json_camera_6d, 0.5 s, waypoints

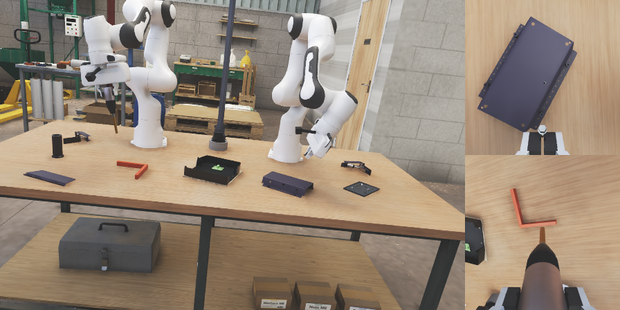R -486 -244 1347, 11 96 24, -96 5 26, 37. L 308 -1 1396, -51 79 36, 5 -38 92, 2. Camera 527, 10 -95 -30
{"right": {"position": [-0.486, -0.244, 1.347], "rotation": [-0.238, 0.263, -0.935, -0.965, 0.048, 0.259], "gripper": 0.037}, "left": {"position": [0.308, -0.001, 1.396], "rotation": [-0.861, -0.485, -0.153, 0.052, -0.384, 0.922], "gripper": 0.002}}

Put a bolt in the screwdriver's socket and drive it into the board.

{"right": {"position": [-0.384, -0.238, 1.336], "rotation": [-0.238, 0.262, -0.935, -0.963, 0.060, 0.261], "gripper": 0.027}, "left": {"position": [0.213, -0.044, 1.378], "rotation": [-0.728, -0.683, -0.064, 0.203, -0.304, 0.931], "gripper": 0.005}}
